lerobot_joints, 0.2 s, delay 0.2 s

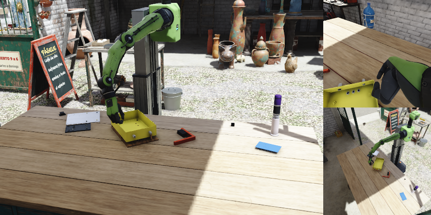R joints -59 69 35 37 148, 71 -744 896, 29 35 -89, 27 -92 -27, 3, tips 18 34 107, 18 60 108, 7 44 74, -10 41 66. Torso joints 807. Base. Camera 854 -2143 1590, -35 86 -37, 93 36 -3
{"j1.pos": -59.2, "j2.pos": 68.6, "j3.pos": 35.4, "j4.pos": 37.1, "j5.pos": 148.1, "grip.pos": 3, "thumb_x.pos": 17.9, "thumb_y.pos": 34.1, "thumb_z.pos": 106.5, "index_x.pos": 18.3, "index_y.pos": 60.4, "index_z.pos": 107.8, "middle_x.pos": 6.6, "middle_y.pos": 43.8, "middle_z.pos": 73.8, "ring_x.pos": -9.9, "ring_y.pos": 40.8, "ring_z.pos": 65.7, "t1.pos": 807.3, "forward.pos": 0.0, "left.pos": 0.0, "turn_left.pos": 0.0}

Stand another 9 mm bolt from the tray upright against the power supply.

{"j1.pos": -64.6, "j2.pos": 68.6, "j3.pos": 38.0, "j4.pos": 35.3, "j5.pos": 150.5, "grip.pos": 3, "thumb_x.pos": 18.0, "thumb_y.pos": 33.9, "thumb_z.pos": 106.6, "index_x.pos": 18.3, "index_y.pos": 60.5, "index_z.pos": 107.7, "middle_x.pos": 6.5, "middle_y.pos": 43.8, "middle_z.pos": 73.6, "ring_x.pos": -9.9, "ring_y.pos": 40.8, "ring_z.pos": 65.2, "t1.pos": 807.2, "forward.pos": 0.0, "left.pos": 0.0, "turn_left.pos": 0.0}
